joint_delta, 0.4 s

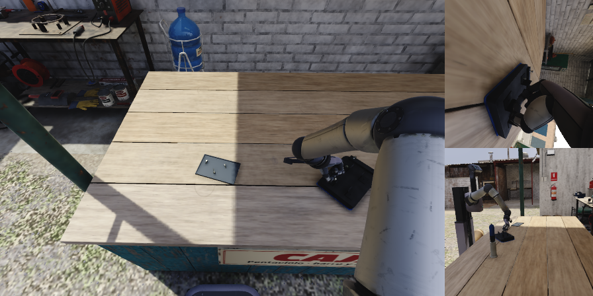R joints 123 21 5 94 -90 -64 93, 460 -374 42, -49 -40 -78, 63 -77 0, 0, tips 14 34 90, 16 45 91, 5 37 56, -9 35 50. Torso joints 696. Base. Head 0 50. Camera 128 -2 605, 64 0 -77, 0 -100 0

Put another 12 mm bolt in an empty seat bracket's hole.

R408446502396548417406500t500504498i500497499m500500498r500501499 B500500500
